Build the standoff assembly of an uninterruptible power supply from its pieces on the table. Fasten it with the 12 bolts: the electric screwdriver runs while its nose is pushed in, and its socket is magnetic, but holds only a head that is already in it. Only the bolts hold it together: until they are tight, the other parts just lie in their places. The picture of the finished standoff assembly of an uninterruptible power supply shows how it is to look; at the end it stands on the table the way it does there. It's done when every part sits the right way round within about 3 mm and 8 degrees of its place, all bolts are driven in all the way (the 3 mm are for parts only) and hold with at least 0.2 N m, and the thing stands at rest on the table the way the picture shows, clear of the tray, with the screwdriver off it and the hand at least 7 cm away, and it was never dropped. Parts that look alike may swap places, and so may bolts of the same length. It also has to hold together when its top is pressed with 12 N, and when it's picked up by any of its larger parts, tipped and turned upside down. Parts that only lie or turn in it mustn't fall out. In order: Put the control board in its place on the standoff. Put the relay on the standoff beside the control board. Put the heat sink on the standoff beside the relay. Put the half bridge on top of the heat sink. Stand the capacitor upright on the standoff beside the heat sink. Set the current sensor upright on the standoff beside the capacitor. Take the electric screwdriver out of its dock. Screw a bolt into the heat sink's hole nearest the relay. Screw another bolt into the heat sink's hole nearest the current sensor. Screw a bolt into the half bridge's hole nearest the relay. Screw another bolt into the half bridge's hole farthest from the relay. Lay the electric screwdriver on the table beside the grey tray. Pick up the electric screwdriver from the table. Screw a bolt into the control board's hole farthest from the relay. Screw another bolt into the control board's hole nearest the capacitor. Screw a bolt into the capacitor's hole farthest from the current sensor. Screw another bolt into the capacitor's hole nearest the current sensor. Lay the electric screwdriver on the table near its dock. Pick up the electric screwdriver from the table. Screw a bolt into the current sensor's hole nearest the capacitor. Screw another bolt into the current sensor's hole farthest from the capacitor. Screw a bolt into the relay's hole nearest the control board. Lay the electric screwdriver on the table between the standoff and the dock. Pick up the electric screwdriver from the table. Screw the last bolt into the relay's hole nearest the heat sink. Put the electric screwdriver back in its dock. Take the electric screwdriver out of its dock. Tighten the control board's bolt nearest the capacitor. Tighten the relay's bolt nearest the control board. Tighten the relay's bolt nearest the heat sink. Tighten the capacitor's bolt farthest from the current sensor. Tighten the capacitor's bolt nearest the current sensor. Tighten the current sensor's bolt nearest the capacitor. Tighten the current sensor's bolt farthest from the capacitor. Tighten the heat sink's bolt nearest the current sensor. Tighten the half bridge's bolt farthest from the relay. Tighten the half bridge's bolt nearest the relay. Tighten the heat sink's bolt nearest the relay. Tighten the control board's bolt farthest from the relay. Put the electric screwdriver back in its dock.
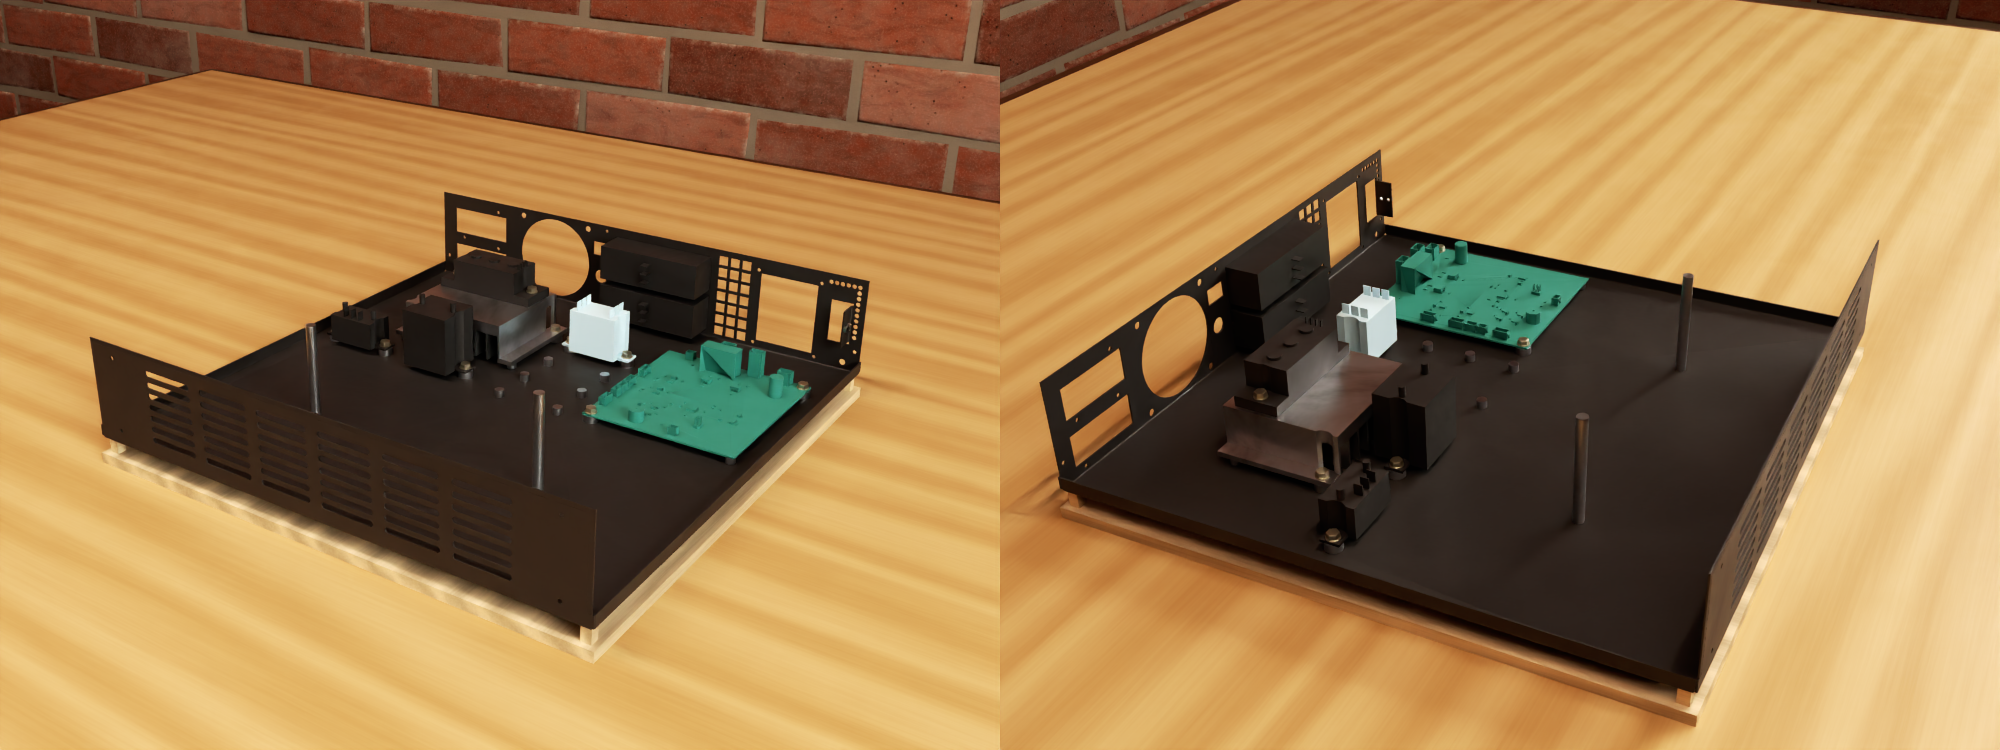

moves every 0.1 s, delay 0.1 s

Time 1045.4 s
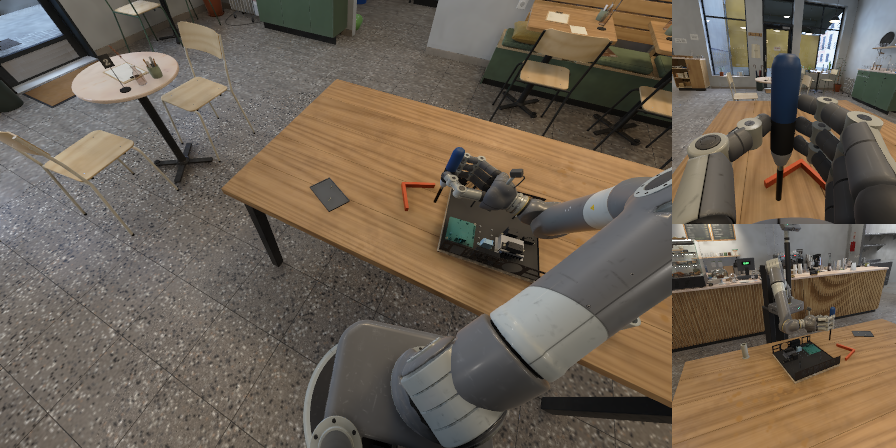C556 R587643394422496562562502578026t500474675i530523678m500523678r470522677e610565301 E512556

R449505515500498500500
R448506515500497500500r500487496
R448506514500497500500
R449506512500498500500
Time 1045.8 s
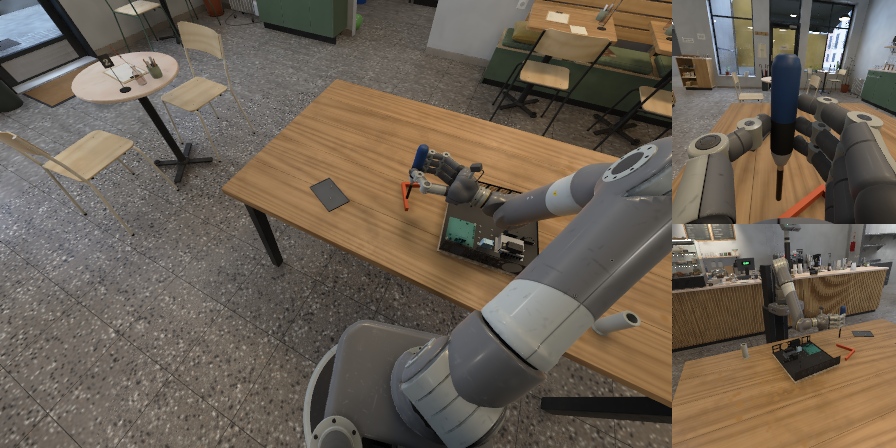C556 R565646401419496559559502581026t500474675i530523678m500523678r470522677e604565309 E512556

R449507510500498500500
R450507509500498500500
R450507508500498500500
R448506508500498500500
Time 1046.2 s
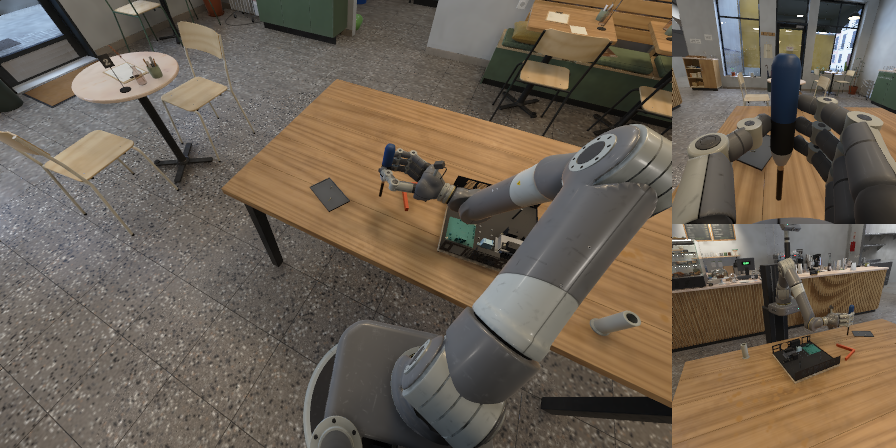C556 R542649406417496556556502583026t500474675i530523678m500523678r470522678e598567317 E512556

R447506508500498500500
R447507508500498500500
R449507508500498500500e477507520
R453506508501498500500
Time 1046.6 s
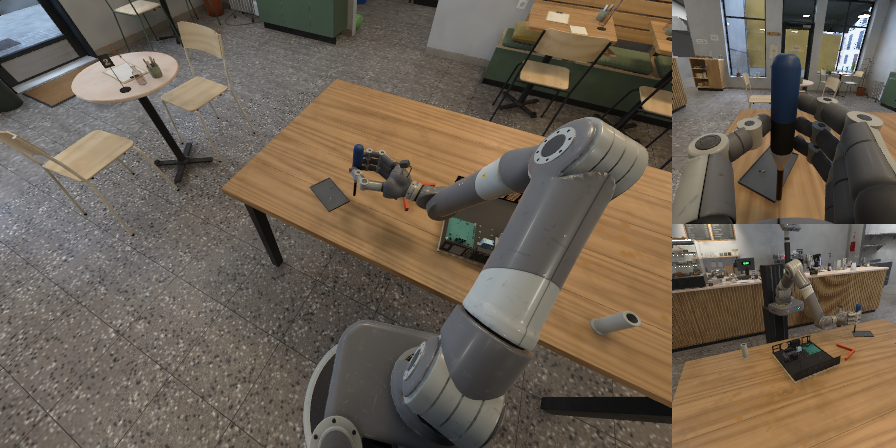C556 R519653410415495553553502585026t500474675i530523678m500523678r470522678e590570326 E512556

R459506508
R470504506500499500500
R480502503
R490500501
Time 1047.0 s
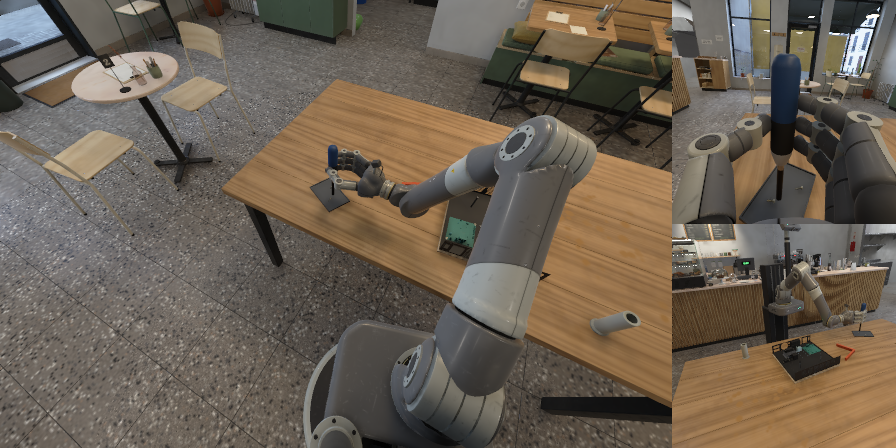C556 R501656413414495550550501586026t500474675i530523678m500523678r470522678e582574333 E512556

R496499500
hold
R501499500
hold
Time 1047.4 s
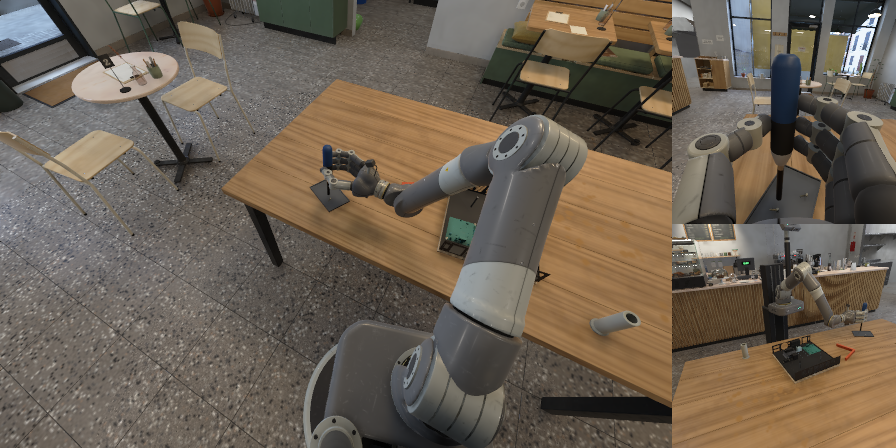C556 R498656414414495550550501586026t500474675i530523678m500523678r470522678e581574334 E512556

hold
hold
hold
hold
R500499500
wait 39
R501501499
R502504498
R503507497
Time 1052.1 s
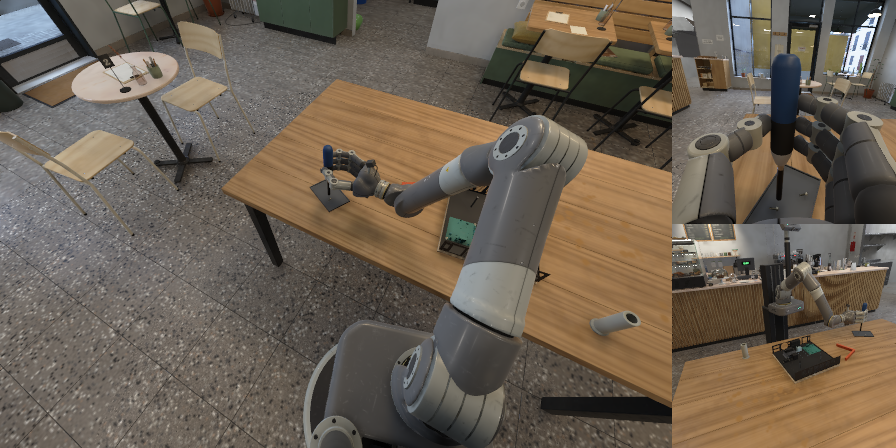C556 R498656414414495550550501586026t500474675i530523678m500523678r470522678e581575334 E512556

R503509496
R503508497
R501505498
R500503499
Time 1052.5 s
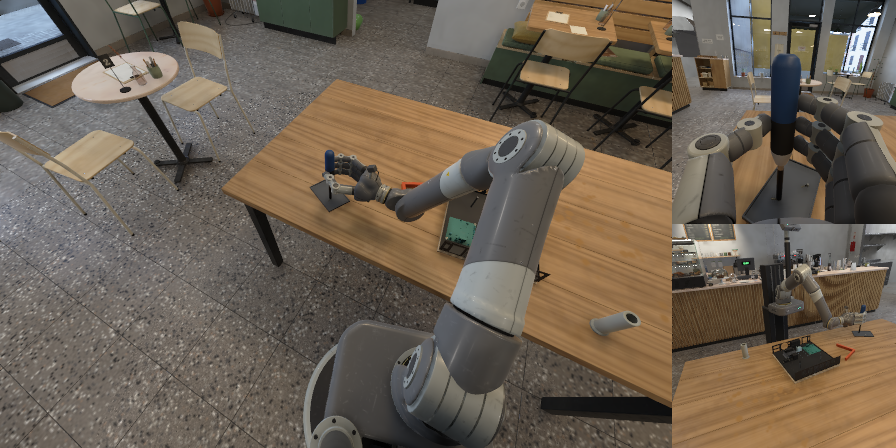C556 R499660412414495550550501586026t500474675i530523678m500523678r470522678e582577335 E512556

hold
R500502500
hold
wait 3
R500501499500498500500
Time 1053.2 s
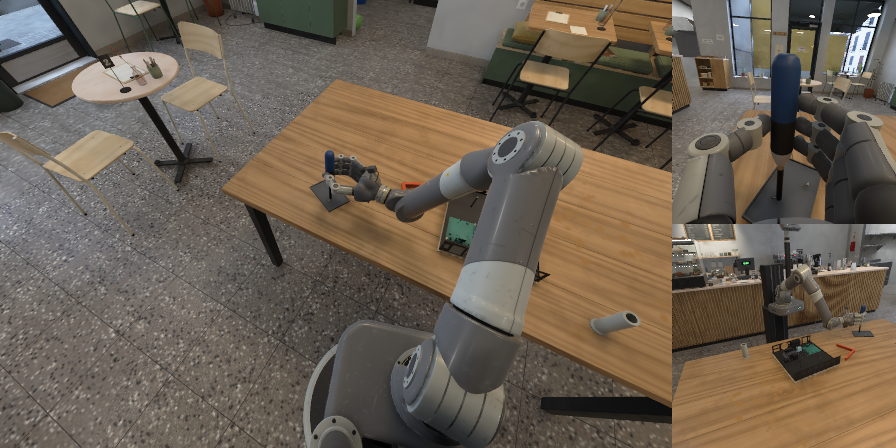C556 R499661413414495550550501586026t500474675i530523678m500523678r470522677e582578335 E512556

R499501498500492499500
R499500496500486499500
R498500495499478500500e491512510
R498500494499472500500i500487496
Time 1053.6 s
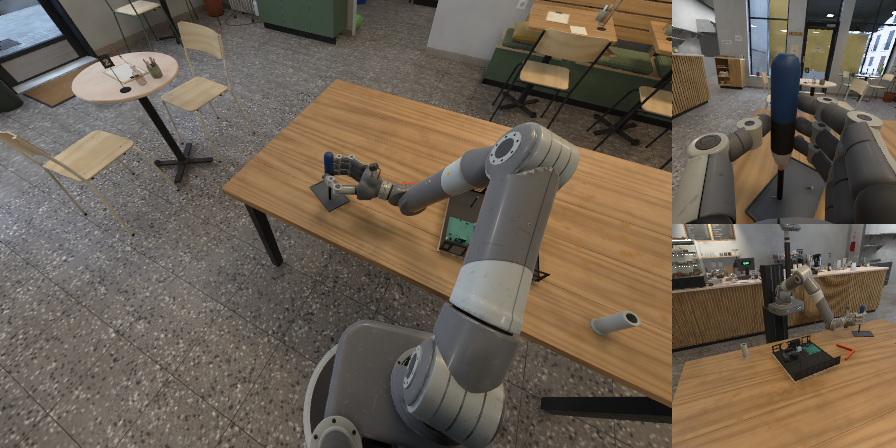C556 R499660411407495536536501593026t500474675i530522677m500523678r470523678e582579336 E512556

R497500494500469500500
R497500494500469500500
R496501493500473500500
R496501492500480500500
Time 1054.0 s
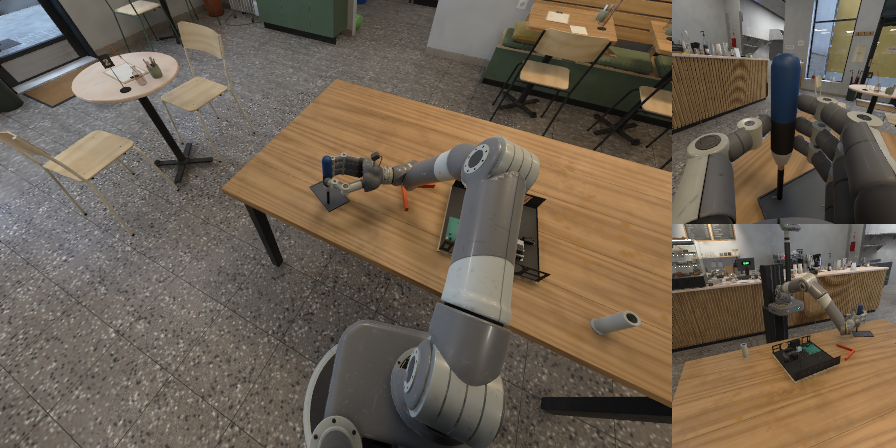C556 R497660407401496488488501599026t500474675i530522678m500523678r470523678e576594345 E512556

R498501491500489501500r500486495
R499500491499496501500
R500500492
R499499494
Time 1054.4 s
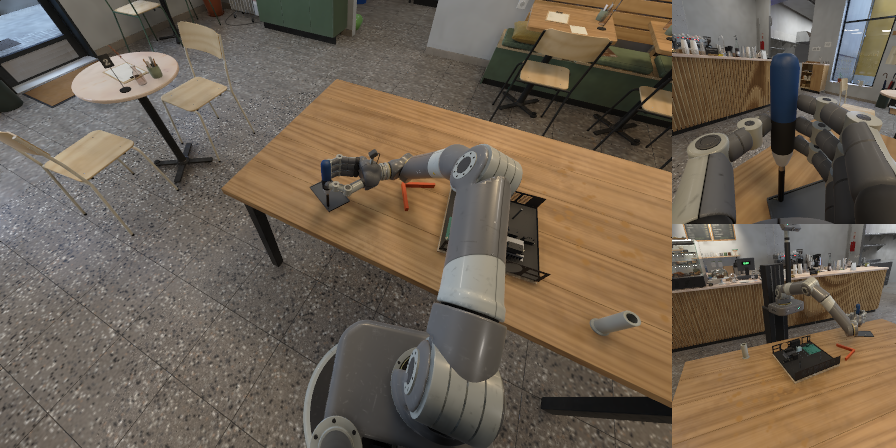C556 R497660404403495478478501598026t500474675i530522678m500523678r470523677e575598346 E512556

R499496497
R498492500499500499500
R491491505497501493500e484481499
R482493510494502486500i500487495m500489497
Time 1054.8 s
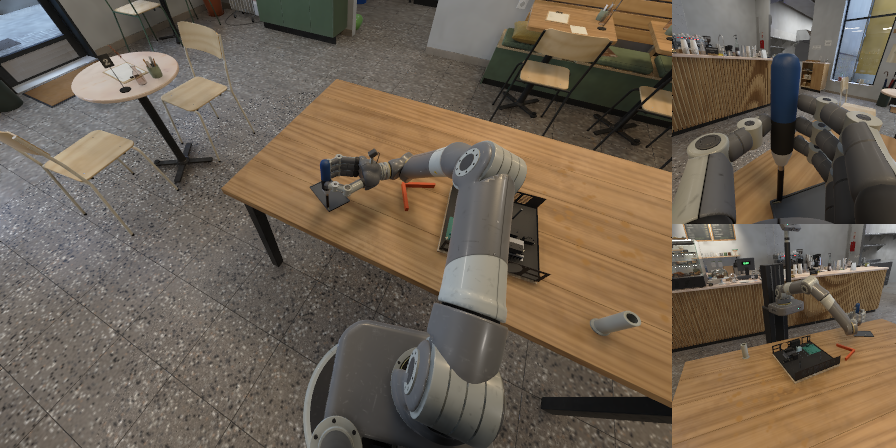C556 R495658404402500479479504598026t500474675i530522678m500522678r470523677e573592345 E512556

R472497514491504478500
R467501517490507473500
R467505518490510472500
R470509519491512472500
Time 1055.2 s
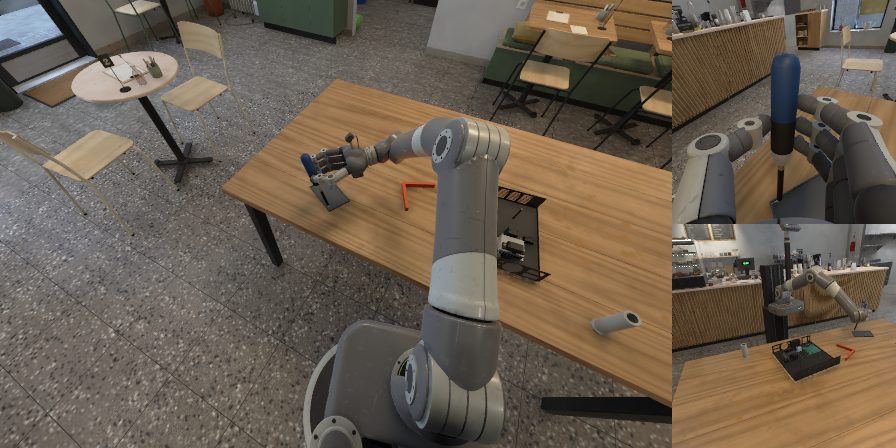C556 R482659411407532485493524597026t500474675i530522678m500523678r470523677e554577343 E512556

R475512521492515472500m500488496
R478513521493517473500
R483515520494519474500
R488515520497521475500
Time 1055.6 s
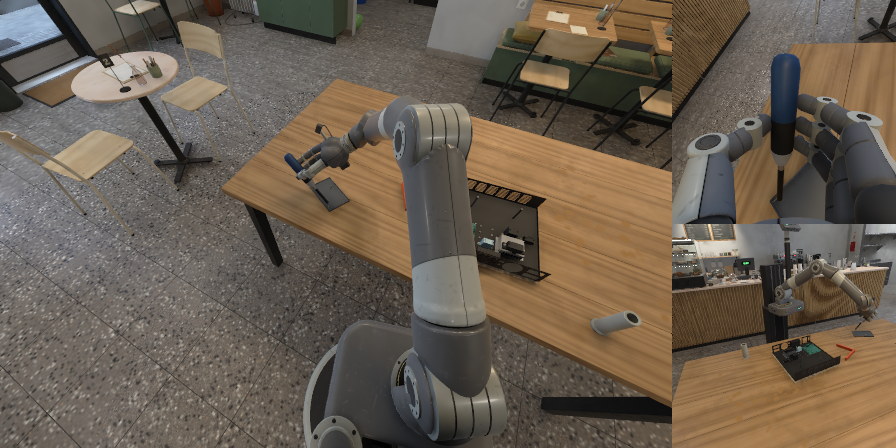C556 R474665419422562497522533592026t500474675i530522678m500523678r470523677e538570339 E512556

R494513520500524478500
R499511518503526480500
R504509518505527481500
R507507517506527481500
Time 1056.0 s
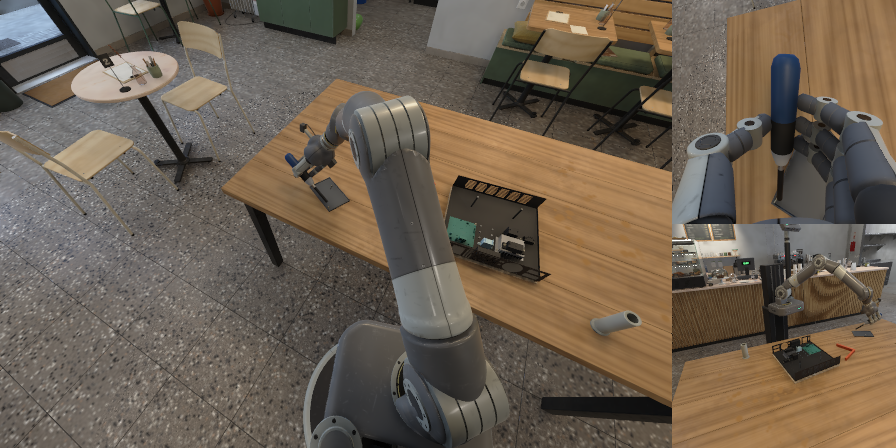C556 R472671428448583520561520576026t500474675i530522678m500523678r470523677e520564332 E512556

R510507516506526481500
R511508516505526481500e437519476
R511508515505525480500
R508508514504523481500
